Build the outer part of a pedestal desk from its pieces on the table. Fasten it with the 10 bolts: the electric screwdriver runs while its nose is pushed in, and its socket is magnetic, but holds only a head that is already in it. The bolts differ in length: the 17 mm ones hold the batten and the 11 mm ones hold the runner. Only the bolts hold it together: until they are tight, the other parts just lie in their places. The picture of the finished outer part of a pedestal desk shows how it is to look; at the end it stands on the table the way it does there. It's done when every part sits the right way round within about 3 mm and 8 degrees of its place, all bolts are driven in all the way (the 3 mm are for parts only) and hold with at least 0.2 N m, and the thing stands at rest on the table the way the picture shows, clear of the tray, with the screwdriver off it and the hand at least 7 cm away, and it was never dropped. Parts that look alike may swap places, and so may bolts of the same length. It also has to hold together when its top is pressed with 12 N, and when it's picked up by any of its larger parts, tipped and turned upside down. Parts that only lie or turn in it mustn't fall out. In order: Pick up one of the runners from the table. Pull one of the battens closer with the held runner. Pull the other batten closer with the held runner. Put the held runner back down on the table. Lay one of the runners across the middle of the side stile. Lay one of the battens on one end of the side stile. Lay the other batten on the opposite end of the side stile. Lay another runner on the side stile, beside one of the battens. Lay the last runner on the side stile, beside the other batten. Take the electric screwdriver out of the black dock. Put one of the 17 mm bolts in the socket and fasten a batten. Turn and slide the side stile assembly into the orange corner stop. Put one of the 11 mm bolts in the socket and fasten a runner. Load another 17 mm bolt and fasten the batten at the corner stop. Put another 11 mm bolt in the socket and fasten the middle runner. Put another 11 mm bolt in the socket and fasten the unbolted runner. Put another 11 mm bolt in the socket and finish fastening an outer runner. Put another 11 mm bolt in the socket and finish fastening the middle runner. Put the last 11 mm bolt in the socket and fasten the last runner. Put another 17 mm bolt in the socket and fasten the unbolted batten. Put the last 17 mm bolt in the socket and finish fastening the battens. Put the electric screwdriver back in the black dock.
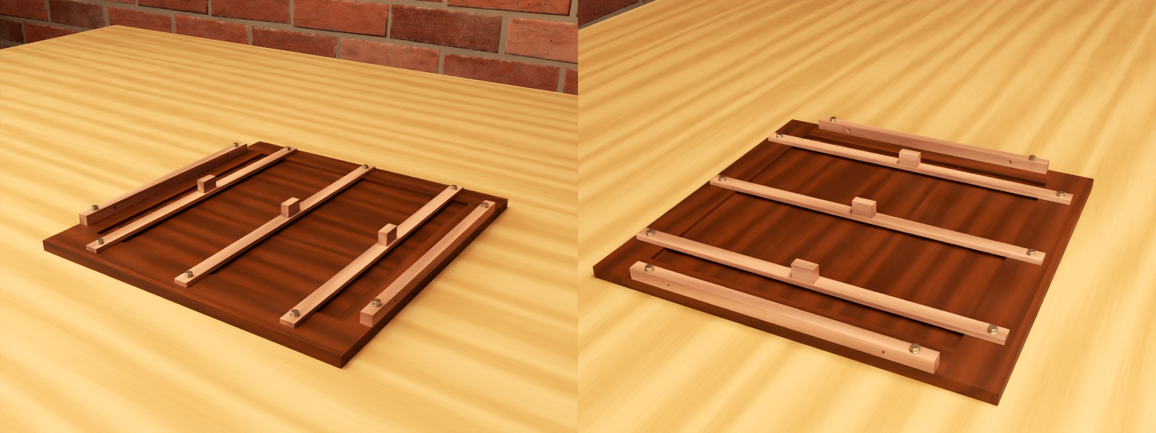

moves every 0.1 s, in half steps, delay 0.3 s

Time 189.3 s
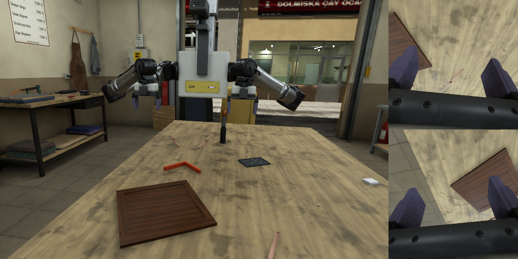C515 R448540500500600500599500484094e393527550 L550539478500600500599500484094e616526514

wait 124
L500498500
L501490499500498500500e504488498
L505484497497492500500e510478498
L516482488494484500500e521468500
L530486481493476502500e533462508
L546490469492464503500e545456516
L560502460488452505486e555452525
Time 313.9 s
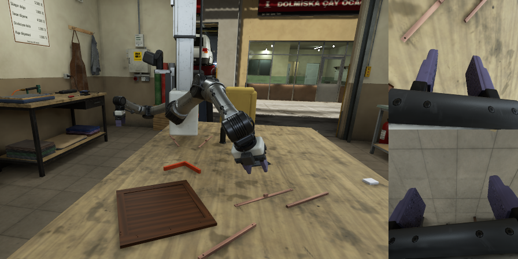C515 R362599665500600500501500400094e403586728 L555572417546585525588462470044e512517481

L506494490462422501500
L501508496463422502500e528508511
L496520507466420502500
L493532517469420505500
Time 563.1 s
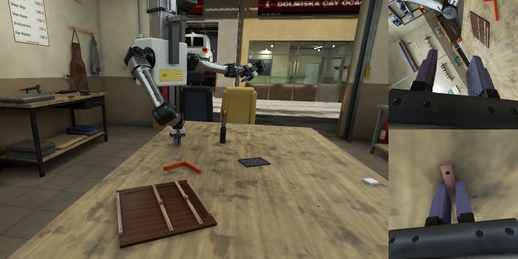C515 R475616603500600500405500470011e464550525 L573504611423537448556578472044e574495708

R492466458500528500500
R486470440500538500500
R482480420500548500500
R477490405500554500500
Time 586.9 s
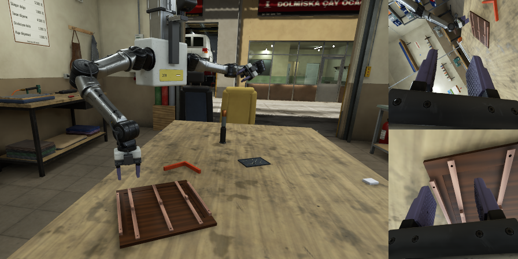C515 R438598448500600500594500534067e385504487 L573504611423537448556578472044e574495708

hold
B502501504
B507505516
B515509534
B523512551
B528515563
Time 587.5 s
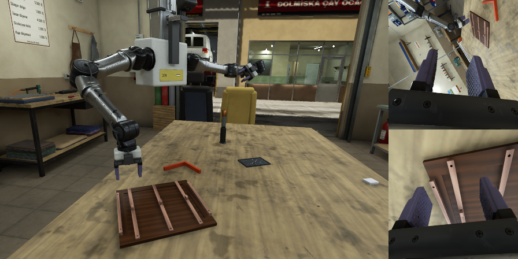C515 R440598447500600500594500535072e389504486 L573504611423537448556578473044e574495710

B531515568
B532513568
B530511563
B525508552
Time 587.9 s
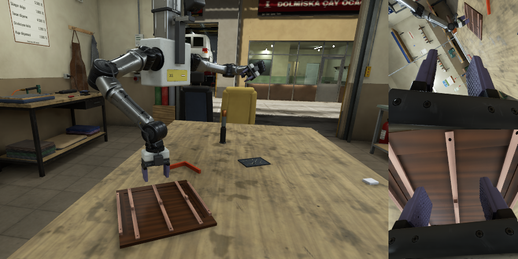C515 R477598446501600500587500549072e424504476 L585504628432537437560578481044e570495727

B518504536
B508502517
hold
hold
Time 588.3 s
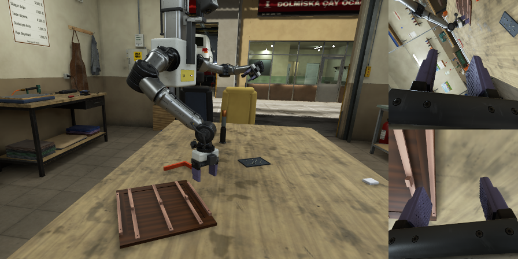C515 R520598450501600500578499563072e458504470 L594504648444537426562578492044e564495741

hold
hold
hold
hold
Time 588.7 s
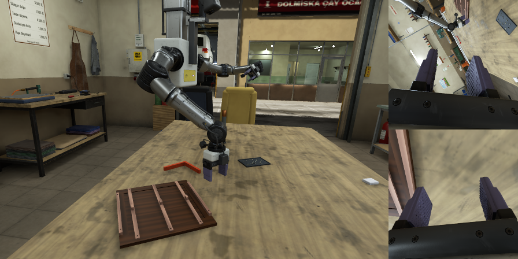C515 R522598451500600500577500564072e459504470 L594504649445537425562578493044e563495741

hold
hold
hold
hold
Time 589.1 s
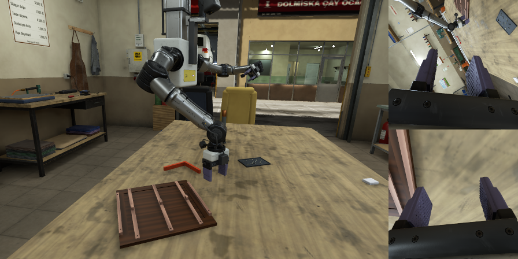C515 R523598451501600500577500564072e459504470 L594504649445537425562578493044e563495741

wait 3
R502498507500496500500
R502496515500488500500
R506492532500476500500
R509488548501464499500
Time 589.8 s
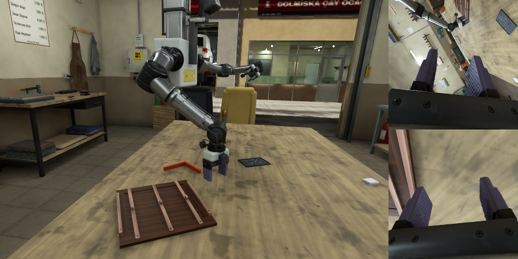C515 R523598451501600500576500565072e459504470 L595504649445537425562578493044e563495741

R513482567500450497500
R512478583500438497500
R516476594500428497500
R516474597500424497500
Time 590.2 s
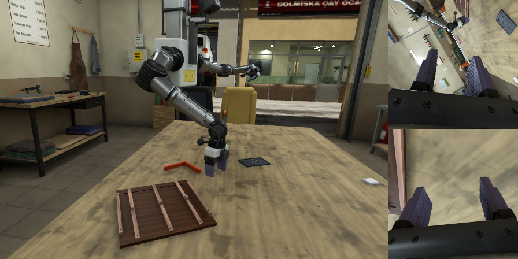C515 R525596460502600500558499581072e458502470 L595504649445537425562578493044e563495741

R517474598500424497500
R514474598500426497500
R516474602501426496500
R519476602498424496500e527504500
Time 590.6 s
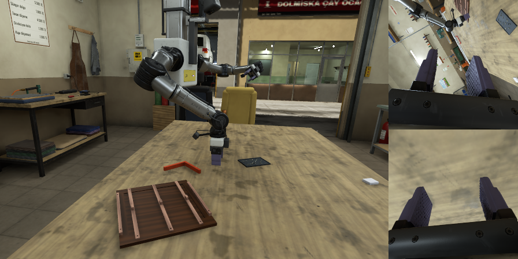C515 R528590480503600501509499600072e457501469 L595504649445537425562578493044e563495741

R520476601498424496500
R519476599498424496500
R517476598498426496500
R517472598497426495500
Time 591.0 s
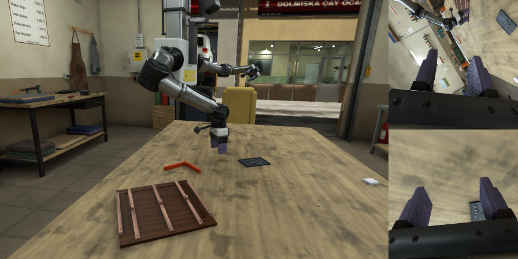C515 R531585501506600502456500590072e462502469 L595504649445537425562578493044e563495741

R519470599497424495500
R520472598497424495500e567512512
R520474598495426493500
R516474597495426493500
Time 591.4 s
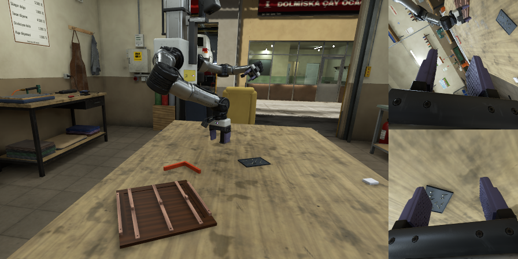C515 R535579521508600504416504554072e472506471 L595504649445537425562578493044e563495741

R514474598494424495500
R517474598494426495500
R519474599494426492500
R517474601494426492500e599500545
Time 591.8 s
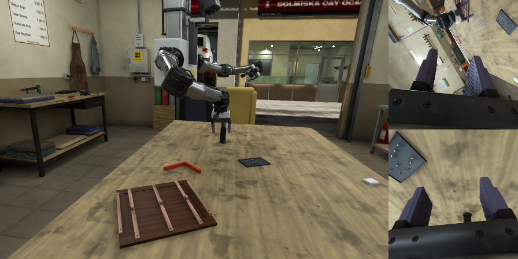C515 R539574541510599505400509502072e488509475 L594504649445537425562578493044e563495741

R516474600493424493500
R519474599493426493500
R519474599493426493500
R516474600493426493500
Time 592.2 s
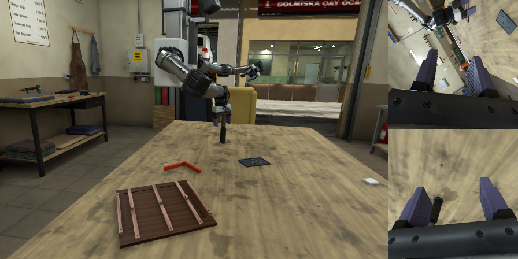C515 R543568561512599505414513450072e508509484 L594504649445537425562578493044e563495741

R516474600492426491500
R517474598492426491500
R519474597491426492500
R520472595490426491500
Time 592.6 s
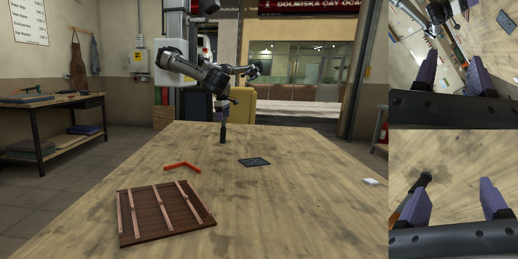C515 R547563582514599507452513413072e528507499 L595504649445537425562578493044e563495741

R517472595490426491500
R514474595491428492500
R514478584491438492500
R513482570494448492500
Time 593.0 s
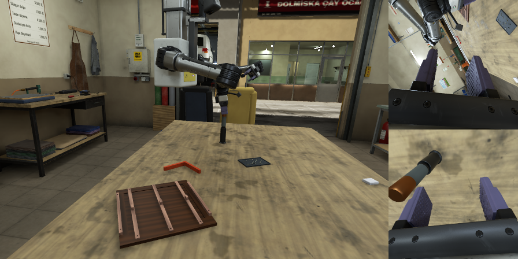C515 R551557602517598507505507400072e544500518 L595504649445537425562578493044e563495741

R510486552495462493500
R506490532497474497500
R504494517499486499500
hold
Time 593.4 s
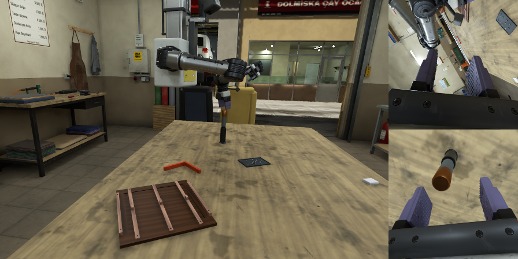C515 R553554617518598509542500409072e551494533 L595504649445537425562578493044e563495741

hold
hold
hold
hold
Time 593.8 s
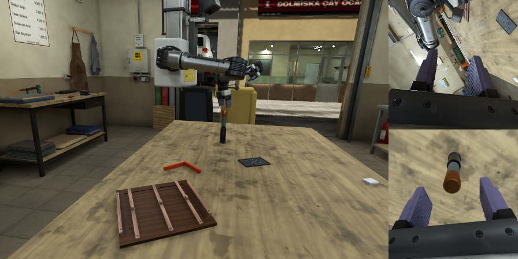C515 R554553619518598509548499412072e552493535 L595504649445537425562578493044e563495741

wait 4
R500500500500500500497
R500506500
R500516503
R500530506
R502542507500500500497
R500548503
R500548500500500500497
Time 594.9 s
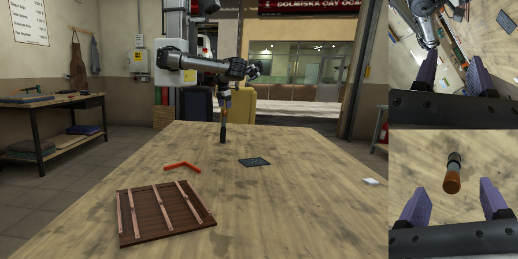C515 R554555620518598509547499412069e552495536 L595504649445537425562578493044e563495741

R497546500
R499542501500500500497
R499530501
R499518501500500500497
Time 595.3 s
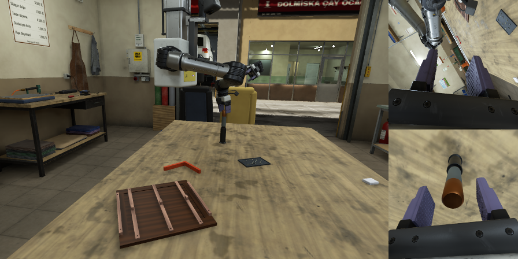C515 R554565620518598509547500412063e551501537 L595504649445537425562578493044e563495741

R500508500
R501504501500500500497
hold
R500500500500500500497
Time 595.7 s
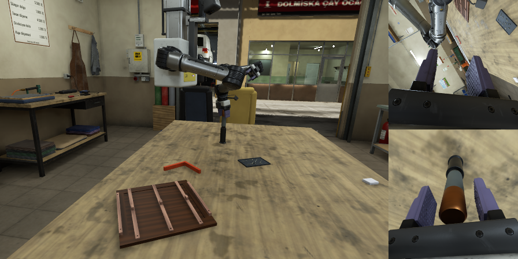C515 R554570621518598509547499412057e550504538 L595504649445537425562578493044e563495741

hold
R500498500500500500460
R500498500500500500460
R500500500500500500460
